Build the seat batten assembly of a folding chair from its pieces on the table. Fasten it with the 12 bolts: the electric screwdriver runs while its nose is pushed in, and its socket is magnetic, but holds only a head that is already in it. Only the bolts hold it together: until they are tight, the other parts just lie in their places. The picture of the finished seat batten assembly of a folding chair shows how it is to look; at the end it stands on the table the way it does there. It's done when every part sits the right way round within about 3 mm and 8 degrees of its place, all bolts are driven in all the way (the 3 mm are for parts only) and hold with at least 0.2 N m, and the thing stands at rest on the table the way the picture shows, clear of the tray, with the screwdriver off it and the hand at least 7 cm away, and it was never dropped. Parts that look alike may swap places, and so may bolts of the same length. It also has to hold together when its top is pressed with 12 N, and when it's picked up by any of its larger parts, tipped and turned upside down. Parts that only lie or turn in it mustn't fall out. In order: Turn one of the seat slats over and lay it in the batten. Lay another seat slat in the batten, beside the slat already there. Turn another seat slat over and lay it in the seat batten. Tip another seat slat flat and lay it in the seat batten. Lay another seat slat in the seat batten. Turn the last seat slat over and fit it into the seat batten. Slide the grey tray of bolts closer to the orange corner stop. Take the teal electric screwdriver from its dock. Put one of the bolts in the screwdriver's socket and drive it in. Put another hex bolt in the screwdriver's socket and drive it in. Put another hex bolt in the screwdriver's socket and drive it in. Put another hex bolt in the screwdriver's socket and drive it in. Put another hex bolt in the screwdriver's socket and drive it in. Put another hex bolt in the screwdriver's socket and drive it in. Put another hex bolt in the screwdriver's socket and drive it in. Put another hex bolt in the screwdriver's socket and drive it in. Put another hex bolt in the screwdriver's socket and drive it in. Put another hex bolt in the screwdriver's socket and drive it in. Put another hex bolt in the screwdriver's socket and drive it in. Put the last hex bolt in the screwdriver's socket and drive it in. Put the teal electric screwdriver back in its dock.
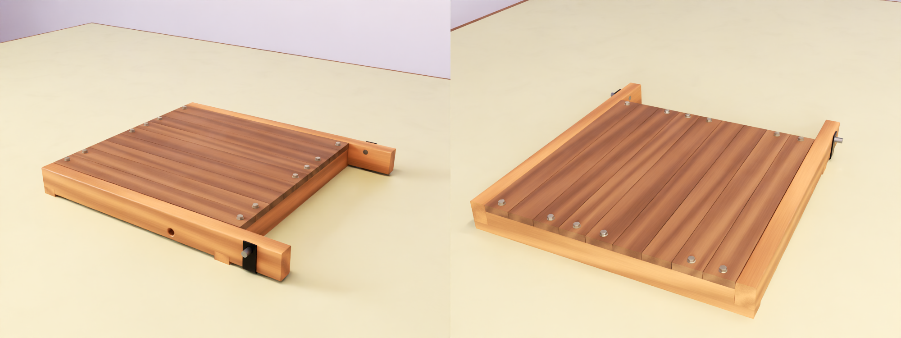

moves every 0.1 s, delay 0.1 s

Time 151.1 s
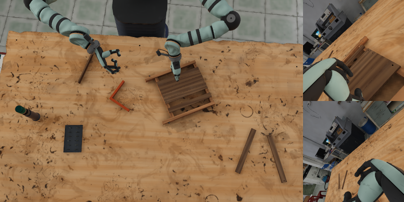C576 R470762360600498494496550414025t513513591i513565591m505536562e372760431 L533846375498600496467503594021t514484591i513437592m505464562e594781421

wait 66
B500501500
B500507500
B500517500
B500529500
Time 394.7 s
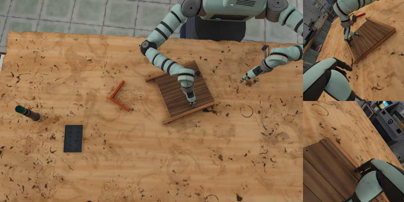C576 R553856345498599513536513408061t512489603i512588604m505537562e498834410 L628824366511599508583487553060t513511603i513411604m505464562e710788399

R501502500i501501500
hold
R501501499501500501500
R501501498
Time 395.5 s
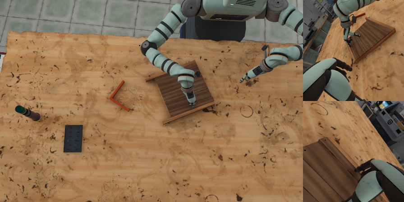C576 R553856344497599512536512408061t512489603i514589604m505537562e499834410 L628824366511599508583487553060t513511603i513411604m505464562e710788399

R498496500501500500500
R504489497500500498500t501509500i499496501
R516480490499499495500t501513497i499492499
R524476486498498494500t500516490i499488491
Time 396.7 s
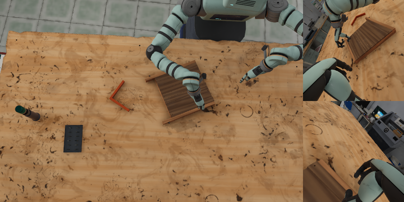C576 R563846336508599509540505409012t513522589i515557589m505537560e506831403 L628824366511599508583486553060t513511603i513411604m505464562e710788399

Rt500494501i499506502m500500503
hold
hold
Rt500496501
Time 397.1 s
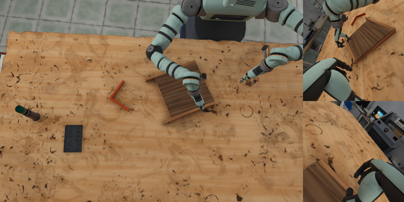C576 R563846336508599509540505409019t514518590i514562591m505537562e506831403 L628824366511599508583486553060t513511603i513411604m505464562e710788399

hold
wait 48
L498500500
L491508497
L483518493
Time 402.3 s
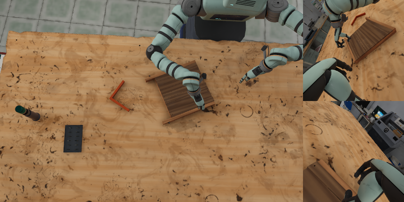C576 R564846336508599509540505409021t514516590i514563591m505537563e506831403 L626826366511599508584486553060t513511603i513411604m505464562e709789398

L477525488
L473529486
L471530487
L471530487
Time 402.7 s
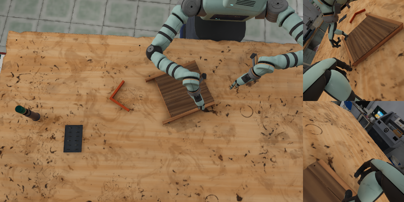C576 R563846336508599509540505409021t514516590i514563591m505537563e506831403 L614839359512599508583486553060t513511603i513411604m505464562e699796390

L471530487
L474529488e474518487
L482524492
L490518497
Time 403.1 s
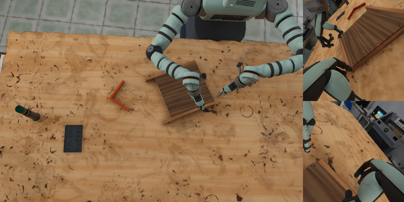C576 R563846336508599509540505409021t514516590i514563591m505537563e506831403 L603851354512599509584486553060t513511603i513411604m505464562e688803384

L494514499
L495510500
L496506500
L497501499
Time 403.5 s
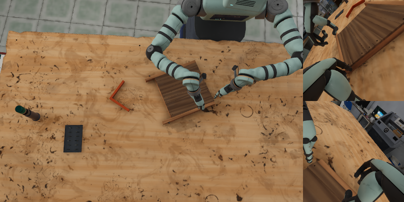C576 R563846336508599509540505409021t514516590i514563591m505537563e506831403 L601857354511599508584486553060t513511603i513411604m505464562e686806383

L497499499
L498498500
L499498500
L499498500
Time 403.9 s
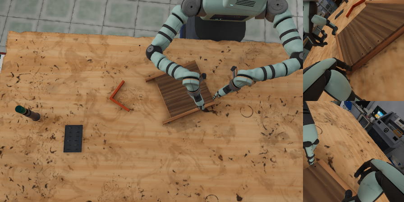C576 R563846336508599509540505409021t514516590i514563591m505537563e506831403 L599857353511599508584486553060t513511603i513412604m505464562e684806383

hold
L498499501
L498499500
Li500497499
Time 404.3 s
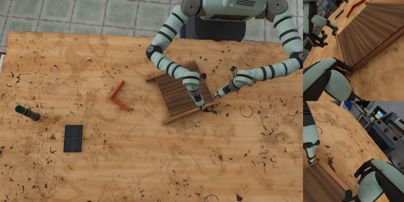C576 R563846336508599509540505409021t514516590i514563591m505537563e506831403 L599857353511599508584487553059t513511603i513414605m505464562e684806383

L502499501
L504497503i500495498
L507493504
L511487505i500499500
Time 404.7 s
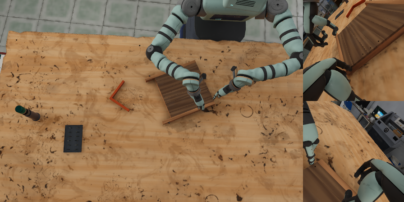C576 R563846336508599509540505409021t514516590i514563591m505537563e506831403 L600856353511599508584487553061t513511603i513410603m505464562e686806383

L516476508i500501501
L519468509
L517470507
L512478505
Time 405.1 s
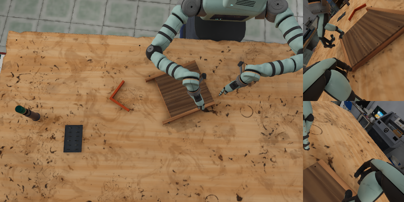C576 R563846336508599509540505409021t514516590i514563591m505537563e506831403 L608845356511599507584487553061t513511603i513411604m505464562e693799386

L506487503
hold
hold
hold
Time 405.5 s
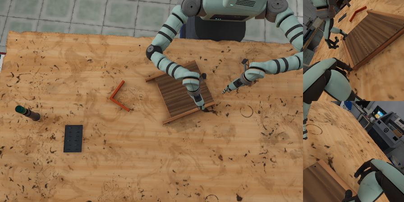C576 R563846336508599509540505409021t514516590i514563591m505537563e506831403 L609842357511599508584487553061t513511603i513411604m505464562e694797387

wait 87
R499496503
R497493507500501500500
R494487512499502501500
R491480518498503502500e490493506
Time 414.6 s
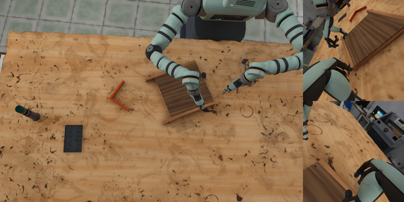C576 R562844338508599509539505408021t514516590i514563591m505537563e503829404 L609842356511599508584486553061t513511603i513411604m505464562e694797387

R489474523497504502500
R487469528497504502500
R487468529497504503500
R488472526498504503500
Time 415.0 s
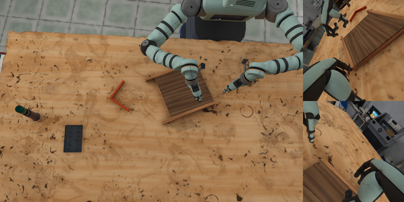C576 R557833348505600503534501406021t514516590i514563591m505537563e495821410 L609842357511599508584486553061t513511603i513411604m505464562e694797387

R491479519499503502500
R494485513499502501500
R497491507
R499496503
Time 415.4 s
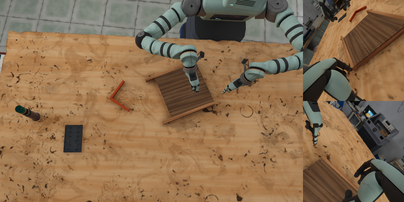C576 R553825356502600500530499405021t514516590i514563591m505537563e492815414 L609842357511599508584486553061t513511603i513411604m505464562e694798387

hold
hold
hold
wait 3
B500498500
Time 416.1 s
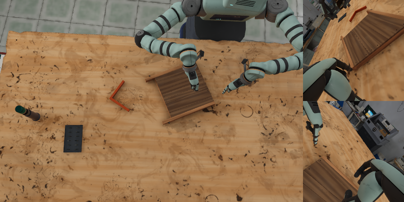C576 R553825356502600500530500405021t514516590i514563591m505537563e491815414 L609842357511599508584486553061t513511603i513411604m505464562e694797387

B500493500
B500487500
B500482500
B500478500
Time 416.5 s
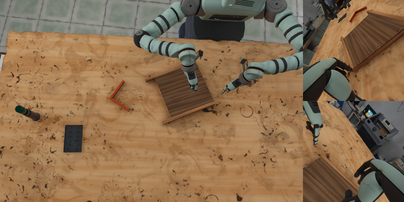C576 R549825356502600500530500405021t514516590i514563591m505537563e486815414 L605842357511599508584487553061t513511603i513411604m505464562e689798387

B500473500
B500468499
B500463499
B500459500
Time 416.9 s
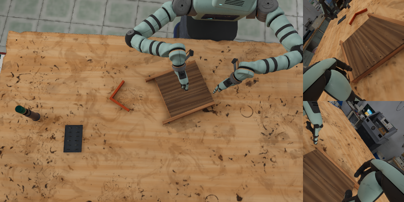C576 R536825357502600500530500404021t514516590i514563591m505537563e472815415 L592842357511599508584487553061t513511603i513411604m505464562e675798388

B500455500
B500451499
B500447499
B500443500
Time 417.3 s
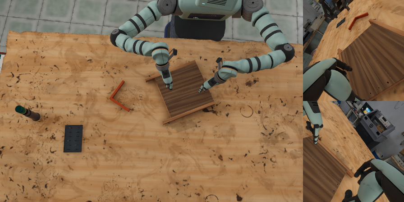C576 R512825358502600500529500404021t514516590i514563591m505537563e450815416 L568842358511599508584487553061t513511603i513411604m505464562e653798389

B500440500
B500438499
B500436499
B500433499
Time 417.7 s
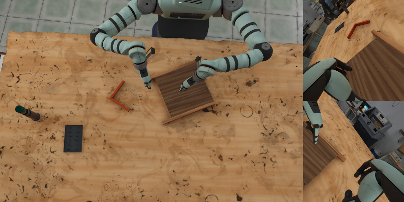C576 R488825359502600500529500404021t514516590i514563591m505537563e423815417 L544842359511599508584486553061t513511603i513411604m505464562e625798390

B500431499
B500430499
B500428499
B500428499
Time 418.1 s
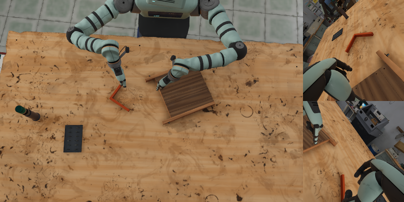C576 R456825361502600500529500404021t514516590i514563591m505537563e391815419 L512842361511599508584486553061t513511603i513411604m505464562e593798391

B500428500
B500427500
B500427499
B500428499
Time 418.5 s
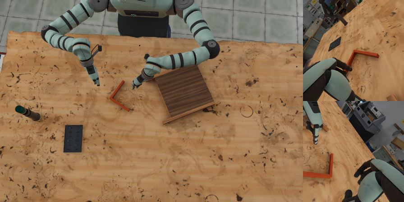C576 R424825362502600500529500404021t514516590i514563591m505537563e358815421 L480842363511599508584487553061t513511603i513411604m505464562e561797393

B500429499
B500431499
B500433499
B500435499
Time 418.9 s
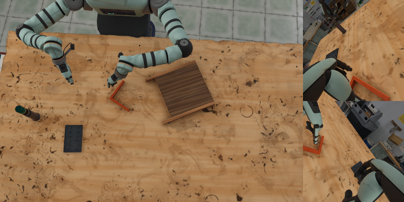C576 R388825364503600500529500404021t514516590i514563591m505537563e327815423 L444842364511599508584486552061t513511603i513411604m505464562e529797394

B500436500
B500439500
B500443499
B499446499
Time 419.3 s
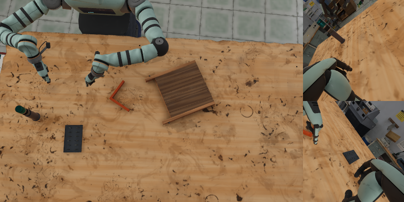C576 R363825366503600500529500404021t514516590i514563591m505537563e300815425 L419842366511599508584486552061t513511603i513411604m505464562e502798396

B499450500
B500454500
B500458499
B500462499
